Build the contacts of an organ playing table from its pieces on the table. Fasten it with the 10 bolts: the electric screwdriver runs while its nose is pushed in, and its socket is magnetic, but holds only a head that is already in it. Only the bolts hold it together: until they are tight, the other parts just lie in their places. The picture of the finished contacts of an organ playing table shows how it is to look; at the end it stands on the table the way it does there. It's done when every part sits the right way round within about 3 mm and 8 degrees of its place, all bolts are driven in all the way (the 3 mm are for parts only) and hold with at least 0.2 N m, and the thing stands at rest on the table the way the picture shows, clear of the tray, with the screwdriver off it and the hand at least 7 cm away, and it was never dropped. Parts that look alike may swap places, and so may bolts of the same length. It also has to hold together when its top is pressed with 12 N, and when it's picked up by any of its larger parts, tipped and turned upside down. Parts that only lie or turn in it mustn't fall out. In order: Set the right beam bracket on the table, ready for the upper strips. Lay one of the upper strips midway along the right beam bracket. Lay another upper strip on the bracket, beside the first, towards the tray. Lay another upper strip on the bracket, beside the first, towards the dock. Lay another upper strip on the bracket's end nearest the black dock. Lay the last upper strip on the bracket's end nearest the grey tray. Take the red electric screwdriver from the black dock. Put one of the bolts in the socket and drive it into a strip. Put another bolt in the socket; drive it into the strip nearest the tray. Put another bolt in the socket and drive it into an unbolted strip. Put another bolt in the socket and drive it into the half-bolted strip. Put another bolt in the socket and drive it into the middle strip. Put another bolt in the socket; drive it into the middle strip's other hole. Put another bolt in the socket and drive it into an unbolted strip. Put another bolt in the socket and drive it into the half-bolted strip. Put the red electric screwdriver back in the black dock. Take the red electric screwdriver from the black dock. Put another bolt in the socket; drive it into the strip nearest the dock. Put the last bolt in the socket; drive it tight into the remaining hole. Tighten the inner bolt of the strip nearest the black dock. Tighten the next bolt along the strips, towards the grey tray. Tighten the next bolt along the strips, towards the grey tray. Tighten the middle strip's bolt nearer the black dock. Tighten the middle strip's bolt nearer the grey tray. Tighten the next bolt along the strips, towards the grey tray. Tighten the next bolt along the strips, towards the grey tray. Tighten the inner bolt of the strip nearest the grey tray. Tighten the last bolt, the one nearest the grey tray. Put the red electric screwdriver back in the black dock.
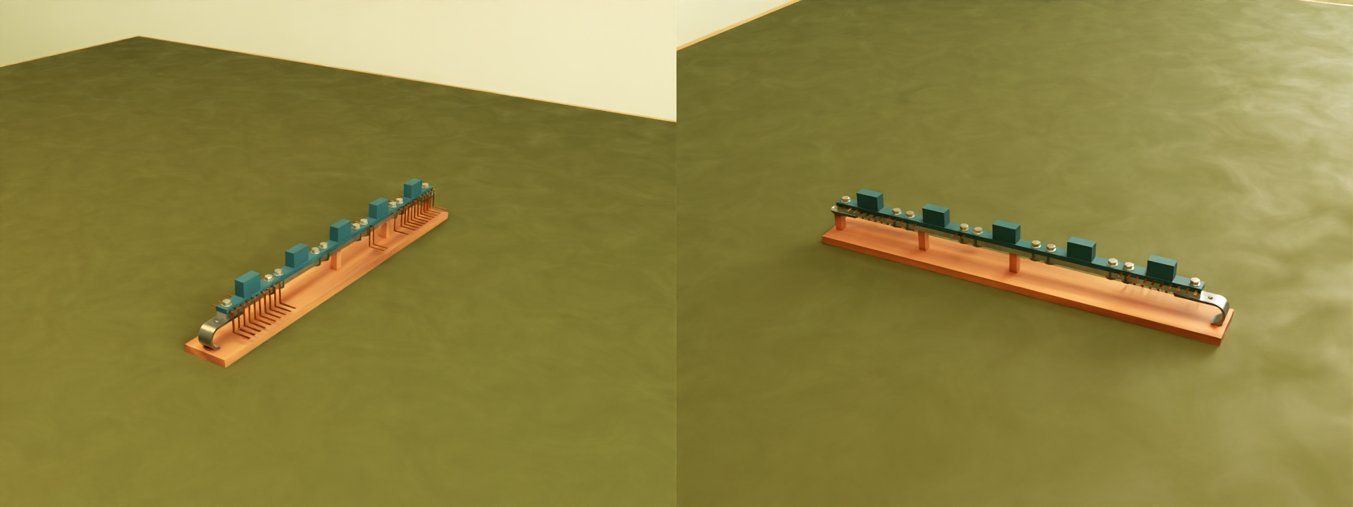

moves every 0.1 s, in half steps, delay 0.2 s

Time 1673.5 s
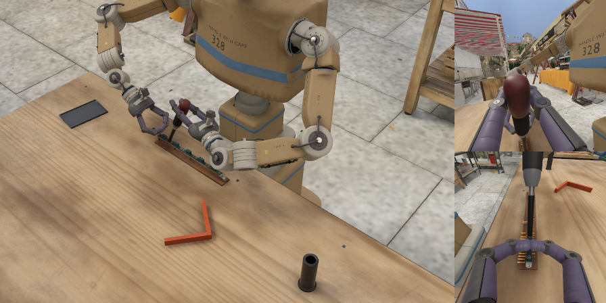C542 R441779585561556444432500426000t500494630i500505630e396724681 L466739575450472582584508554012t500491650i500463657e560746532

L456458544476500474500t510450457i490559485
L451462549474500473500t509453461i490559485
L452470551471500471500t509452459i490559485
L455478548472498473500t509453462i490559485
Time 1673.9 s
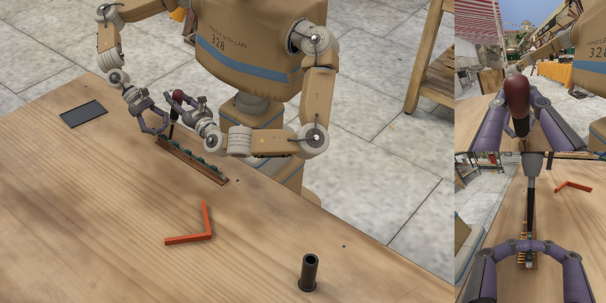C542 R441779585561556444432500426000t500494630i500505630e396724681 L460733581448488585585504553012t500492650i500463657e555741530

L468484533479498480500t509453461i490559485
L489492515t509453461i490559485
Lt510450456i490559485
Lt509452460i490559485
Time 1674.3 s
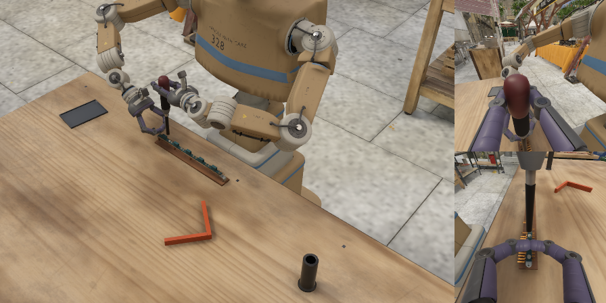C542 R441779585561555444432500426000t500494630i500505630e396724681 L450730590448512585585497553012t500491650i500463657e543732528

Lt509452459i490559485
Lt510450457i490559485
Lt509454462i490559485
Lt509452460i490559485
Lt510450457i490559485
Lt509454462i490559485
